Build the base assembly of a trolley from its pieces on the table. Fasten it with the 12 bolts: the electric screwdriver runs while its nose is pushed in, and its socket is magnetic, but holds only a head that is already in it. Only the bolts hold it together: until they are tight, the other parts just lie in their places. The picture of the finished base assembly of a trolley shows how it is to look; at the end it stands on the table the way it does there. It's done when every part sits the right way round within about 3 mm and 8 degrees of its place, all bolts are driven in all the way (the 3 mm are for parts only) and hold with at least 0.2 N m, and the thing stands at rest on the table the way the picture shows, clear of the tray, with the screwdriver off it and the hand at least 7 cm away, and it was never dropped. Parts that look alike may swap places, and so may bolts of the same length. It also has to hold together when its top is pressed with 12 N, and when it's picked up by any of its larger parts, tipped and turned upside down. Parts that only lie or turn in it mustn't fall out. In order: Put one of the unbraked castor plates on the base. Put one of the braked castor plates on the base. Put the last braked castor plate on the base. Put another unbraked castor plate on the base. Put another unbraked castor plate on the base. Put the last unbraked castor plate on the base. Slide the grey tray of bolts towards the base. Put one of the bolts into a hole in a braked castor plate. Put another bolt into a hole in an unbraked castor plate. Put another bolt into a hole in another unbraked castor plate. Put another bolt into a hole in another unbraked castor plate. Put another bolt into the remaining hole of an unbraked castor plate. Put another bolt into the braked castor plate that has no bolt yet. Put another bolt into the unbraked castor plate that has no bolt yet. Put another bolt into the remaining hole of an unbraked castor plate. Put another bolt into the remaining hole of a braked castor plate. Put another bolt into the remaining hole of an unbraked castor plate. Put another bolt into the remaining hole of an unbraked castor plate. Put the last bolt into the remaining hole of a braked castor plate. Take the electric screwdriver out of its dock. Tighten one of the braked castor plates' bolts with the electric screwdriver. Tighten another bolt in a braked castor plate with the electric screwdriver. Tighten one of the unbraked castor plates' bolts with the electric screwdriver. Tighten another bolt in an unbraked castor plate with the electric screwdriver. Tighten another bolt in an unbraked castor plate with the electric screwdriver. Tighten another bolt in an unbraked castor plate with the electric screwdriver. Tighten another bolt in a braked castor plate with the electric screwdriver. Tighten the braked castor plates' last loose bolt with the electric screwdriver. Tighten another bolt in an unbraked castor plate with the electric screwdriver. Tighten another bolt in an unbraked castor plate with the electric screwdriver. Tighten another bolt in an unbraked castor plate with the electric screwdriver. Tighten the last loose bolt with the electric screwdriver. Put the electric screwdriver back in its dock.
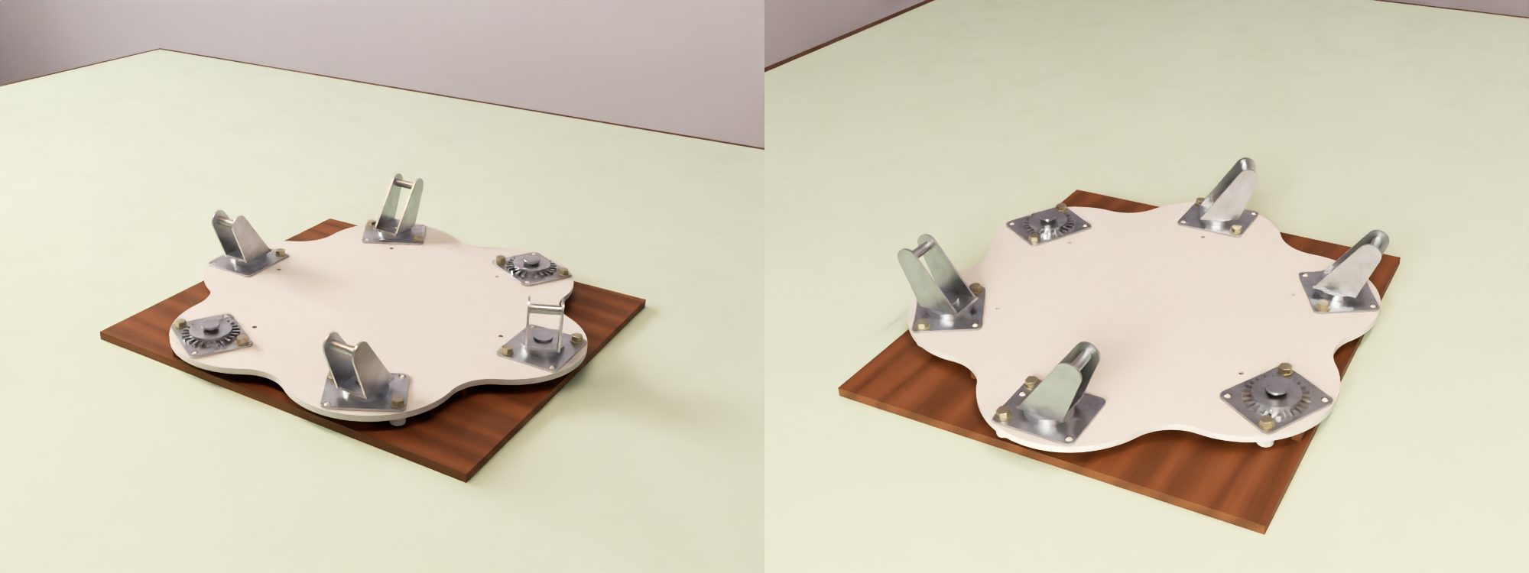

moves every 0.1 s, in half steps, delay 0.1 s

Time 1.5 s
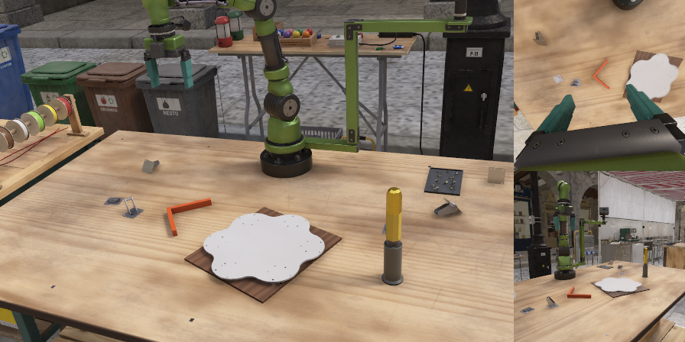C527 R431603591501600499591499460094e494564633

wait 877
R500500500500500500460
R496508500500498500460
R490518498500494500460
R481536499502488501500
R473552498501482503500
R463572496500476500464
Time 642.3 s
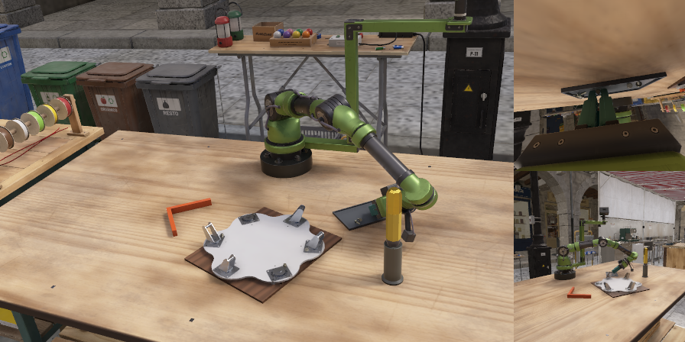C527 R558691555469560574408500461009e535624570

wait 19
R500498500
R498492499
R490484498496494499500
R479474498493488497500
R462460498486478492500
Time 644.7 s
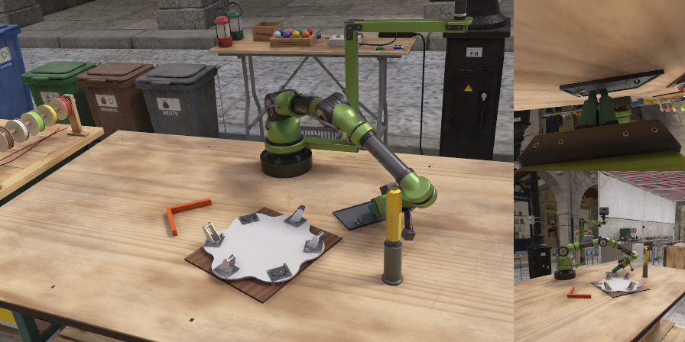C527 R557689555467562572409500459008e534619571

R445450498481468488500
R429446496476460484500
R418444496474454479500
R411448497475450477500e421386566
R407456496475450475500
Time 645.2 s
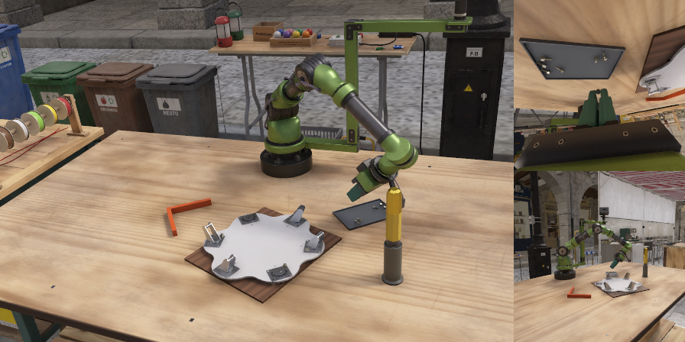C527 R539676555458579544428500431008e518589583

R402466494479450472500
R399474495484448470500
R396484496486448469500
R396492496487450467500
R395496493490450466500
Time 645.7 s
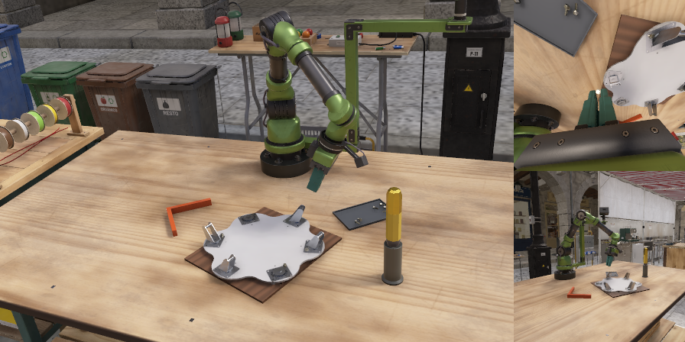C527 R512669553470595511467500405008e499570608

R393496493494450466500
R394498495499450465500
R398504497500450466500
R405516495505450465500e424520492
R412528496507448466500
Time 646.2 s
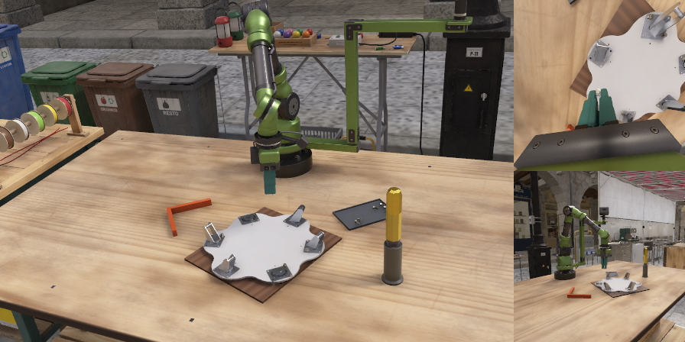C527 R484669552501600500512500401008e485569616

R424540496510454469500
R439552496509460476500
R459556495509470482500
R476554495506480490500
R490544498502488494500
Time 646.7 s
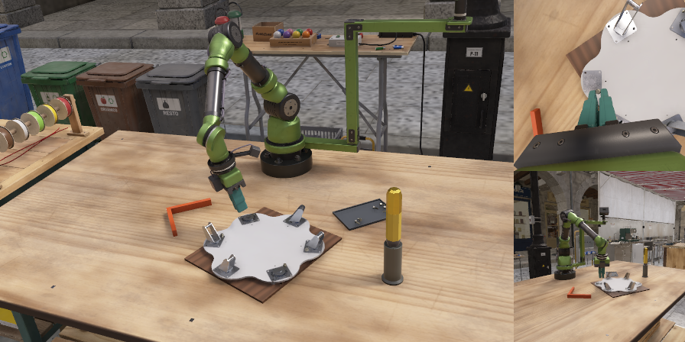C527 R468681551523597512546500411008e465582606

R496534499
R498520499
R500510500
hold
hold
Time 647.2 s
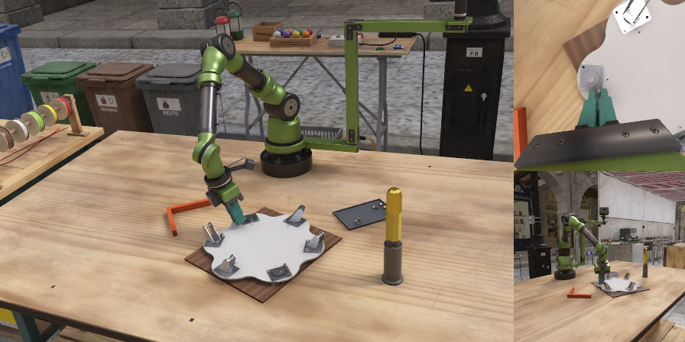C527 R467688551524596513549500413008e463585604

hold
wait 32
R500502500503500503500
R500504500507500509500
R500504500508500512500
hold
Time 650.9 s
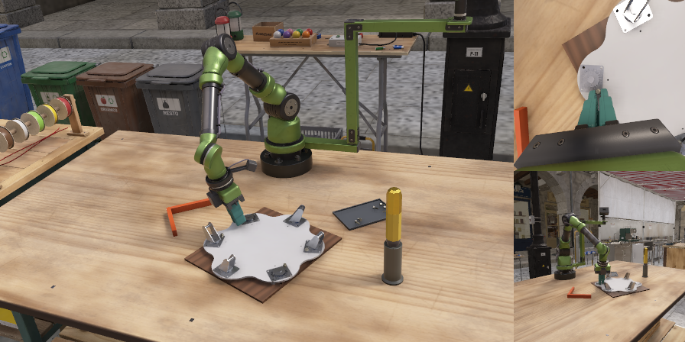C527 R467688551520597516549505413008e465585602

R500502500
hold
hold
hold
R499500497
R501500498
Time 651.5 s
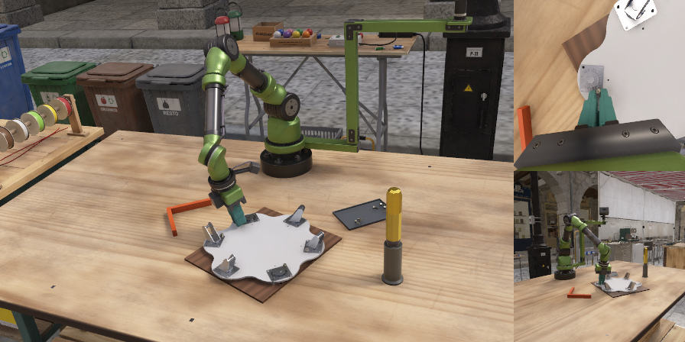C527 R467689550518597518549507413008e466585601

hold
hold
R500502500
hold
hold
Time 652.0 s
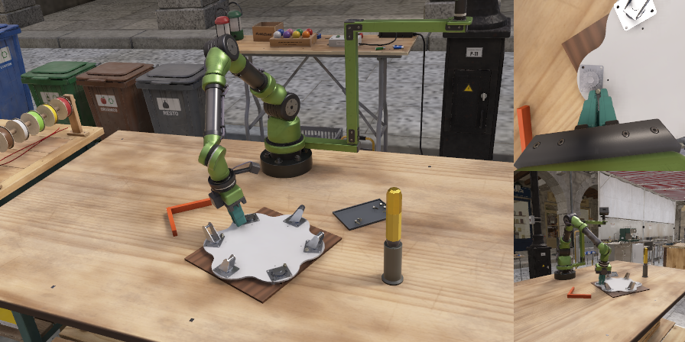C527 R467689551518597518549507413008e466585601

R500502500
hold
hold
hold
hold
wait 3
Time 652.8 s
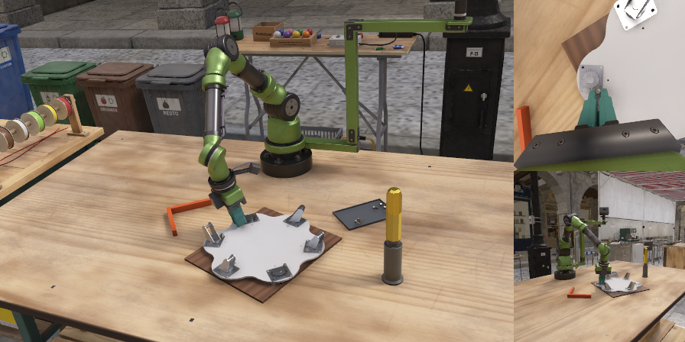C527 R467689551518597517549507413008e466585601

hold
hold
hold
hold
hold
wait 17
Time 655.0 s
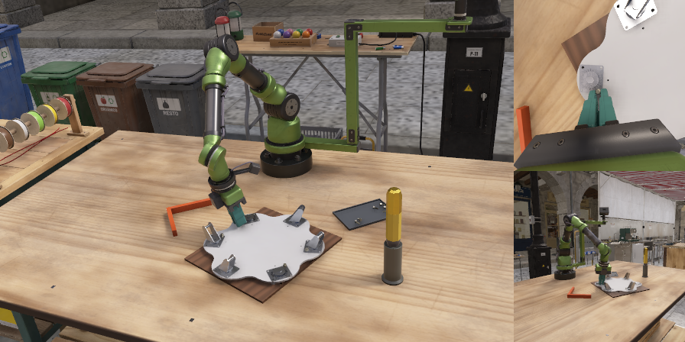C527 R467689551518597517549507413008e466585601

hold
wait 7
R500502500
R500504500
hold
R500500500500500500506
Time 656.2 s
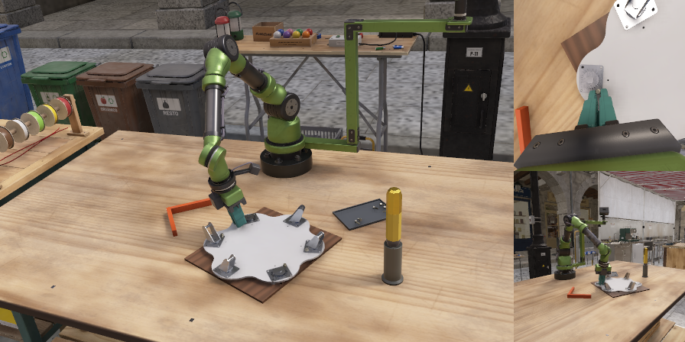C527 R467689550518597517549507413008e466585601

hold
hold
hold
hold
hold
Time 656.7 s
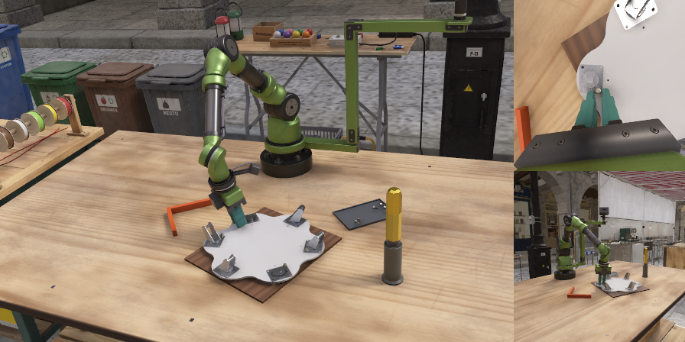C527 R467689550518597517549507413014e466585601

hold
hold
hold
hold
hold
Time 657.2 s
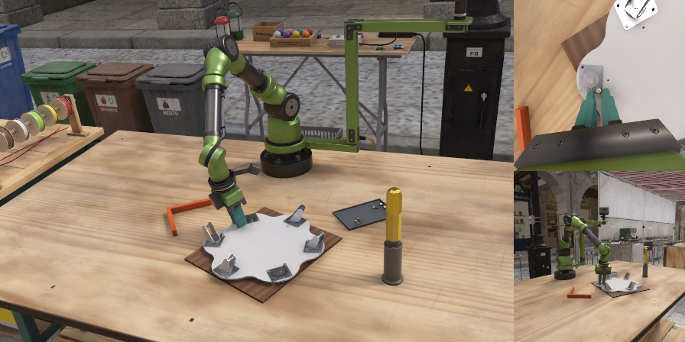C527 R467689550518597517549507413014e466585601

hold
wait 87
R500498500
R500490500
R500476500
R502462501
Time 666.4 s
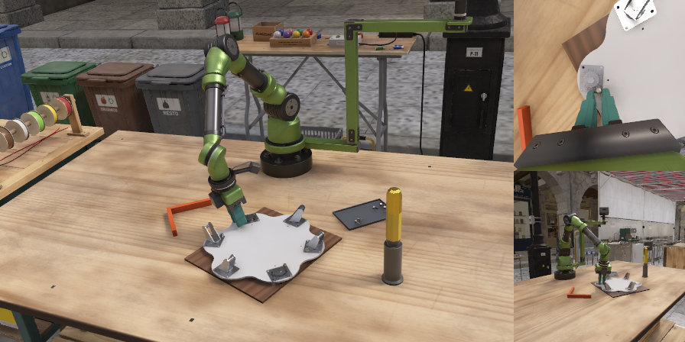C527 R467687551518597517549507413014e466584602

R507450503501500496500
R519444505503500493500
R536448506506500490500e509486514
R555462507508502484500
R573478511511502478500
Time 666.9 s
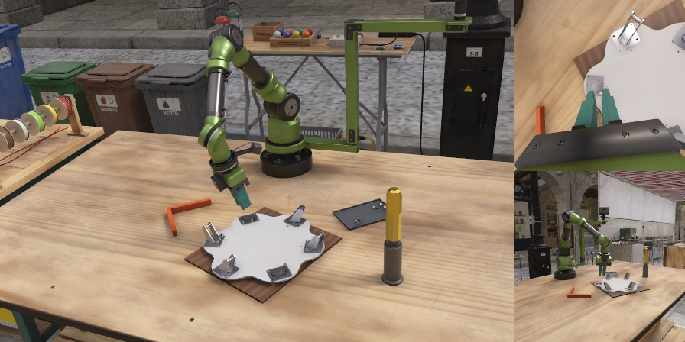C527 R475674552526594521549506413014e469580606

R589492515511502477500
R599500517512502475500
R601504516512502475500
R601504516511504477500
R601506516511508477500
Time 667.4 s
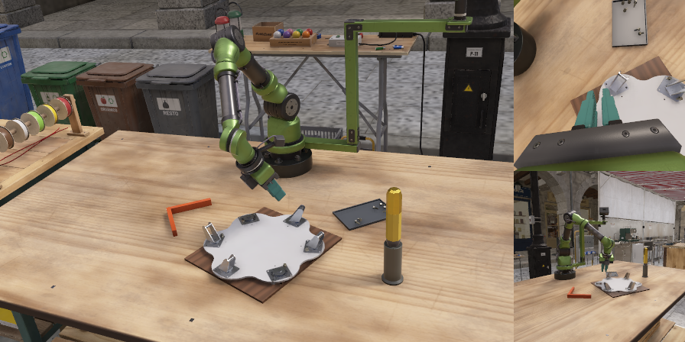C527 R501673556546584529548504412014e471581603

R604506513509510476500e492516482
R603508512509510476500
R600508513509512476500
R598508513509512476500
R598508513508512475500
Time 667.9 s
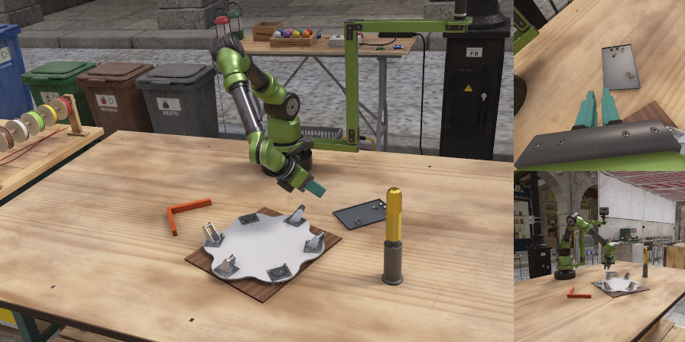C527 R528676559566569531540503408014e470586597

R598510513506512474500
R596512514504514478500
R591516514503518482500
R587522513501522486500
R580528510500524489500e486542471
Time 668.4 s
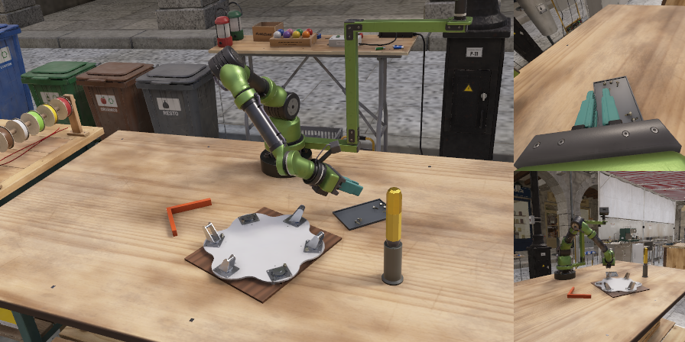C527 R553680563581554523527501404014e469593589

R569532505500524494500
R552532503499522497500
R535528503498516499500
R521522502497510501500
R511514500
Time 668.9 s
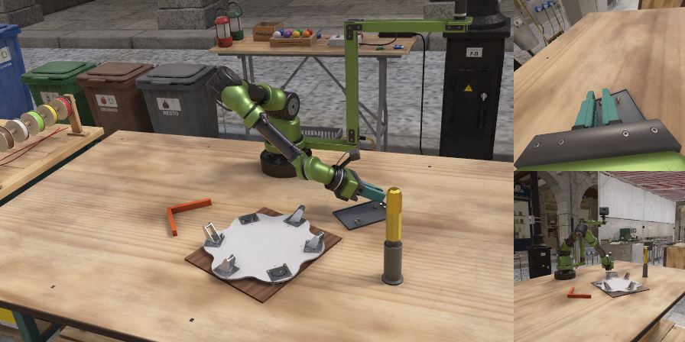C527 R566687564585552509511500401014e466604583

R503508499
hold
hold
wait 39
R499502502
R499506504
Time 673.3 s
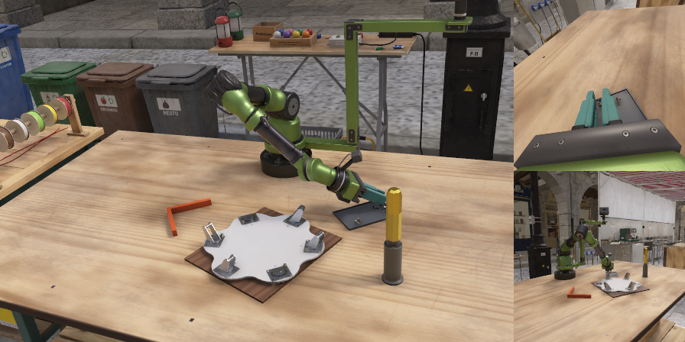C527 R566688564585552509511500401014e466605582

R500508504
R500510504
R500512504501498498500
hold
R500504500500500500500
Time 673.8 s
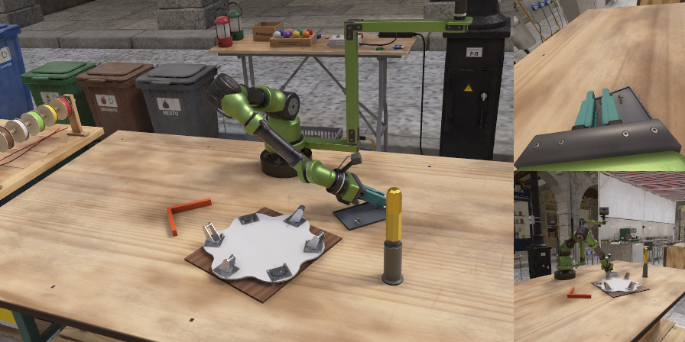C527 R566691565585551510511500401014e465608581

R499502497
R500500496500500500497
hold
hold
hold
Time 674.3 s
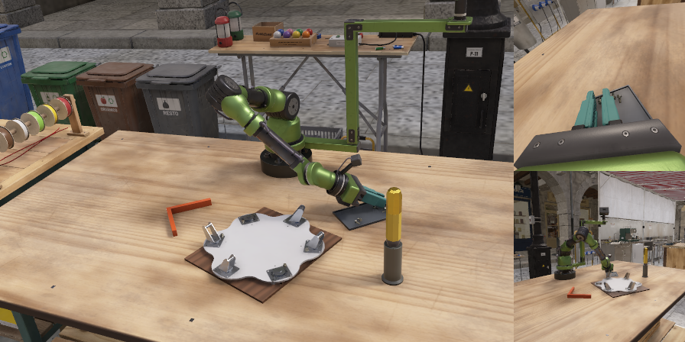C527 R566691565585551509511500401014e465608581

R500500500500500500497
hold
hold
hold
R500500500500500500497
hold
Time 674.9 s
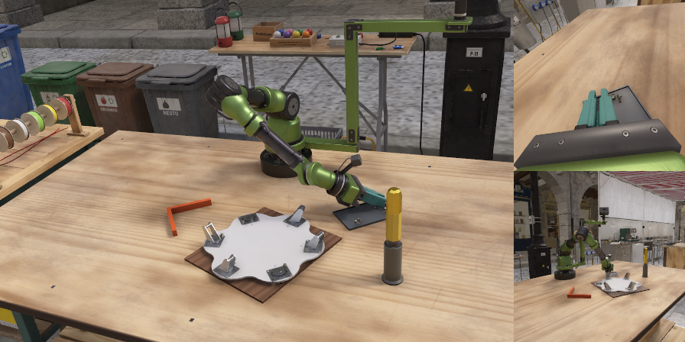C527 R566691565585551509511500401009e465608581

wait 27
R500496500
R498490499500500504500
R493482497500500511500
R485476494499500519500
R476472491497500531500
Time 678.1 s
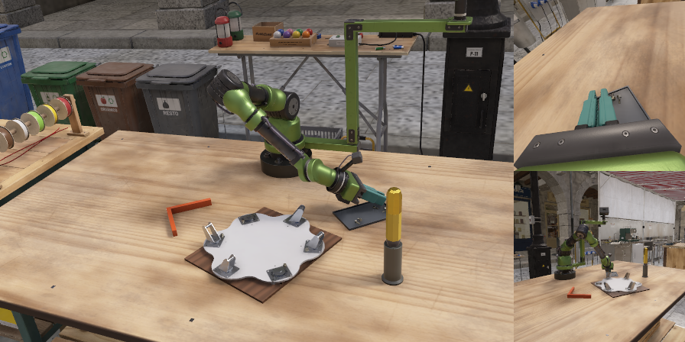C527 R565688564582556509511500401008e470598584

R468468488495500539500
R463466485494502547500
R460468482495508552500
R457472479496514550500
R453476477498522549500
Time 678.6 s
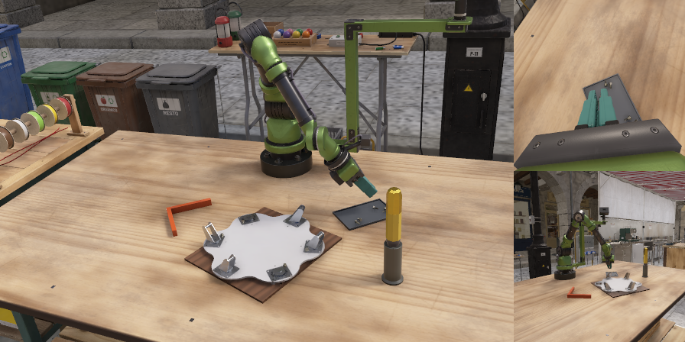C527 R556680560554584504507500400008e497573603

R450482474500532545500
R448490473502538544500
R444496472505540543500
R443496469509542542500
R443500469513544539500
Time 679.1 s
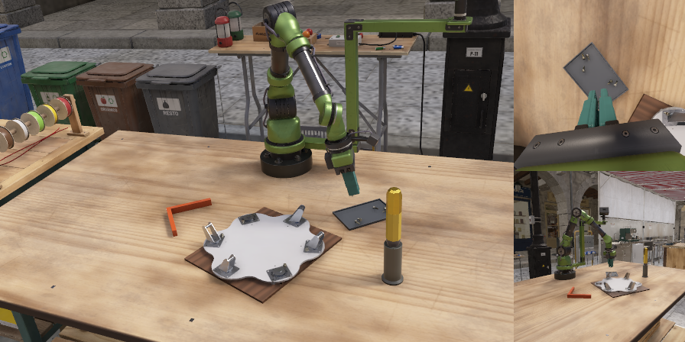C527 R542676553516599496476500403008e509570609

R443502471513544537500
R440500472515546534500
R440496472515550527500
R442494473514554518500
R442494473511558511500
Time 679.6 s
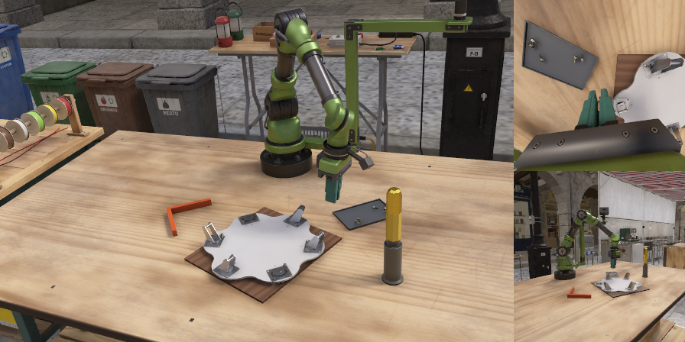C527 R526675546487599510437500422008e514575600

R440494472505562504500
R440496472501562503500e477512476
R445500476500560500500
R451512483500554500500
R462526494500544500500
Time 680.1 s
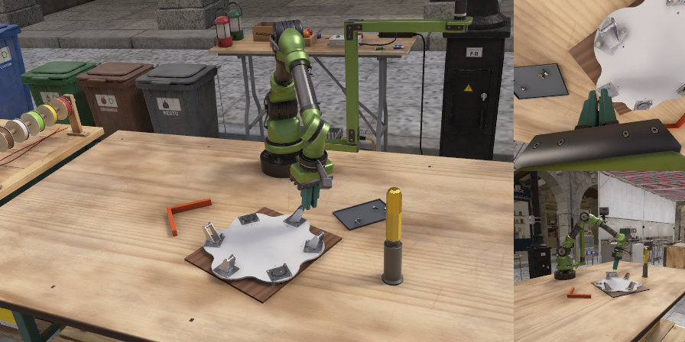C527 R511675539493598520405500468008e509579593

R474538501500532500500
R486544508500518500500
R494542510499508502500
R496534509
R498524506
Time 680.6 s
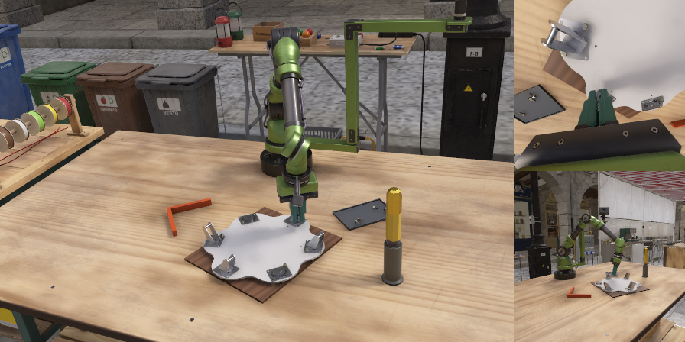C527 R506685540497598522401499489008e508582590

R499516504
R502508501
hold
hold
hold
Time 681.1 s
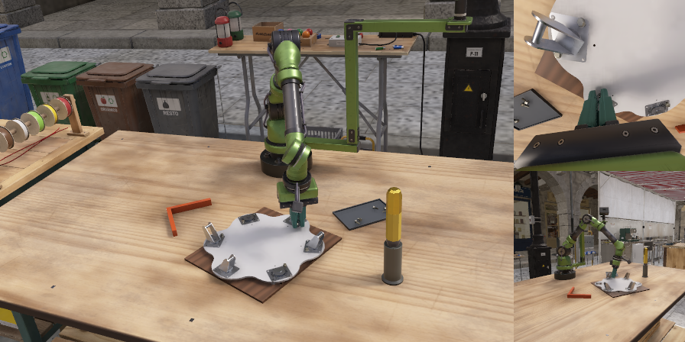C527 R506688541497598521401499488008e508583589

R500498500501500498500
hold
hold
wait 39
R500502500
R500504500501500496500
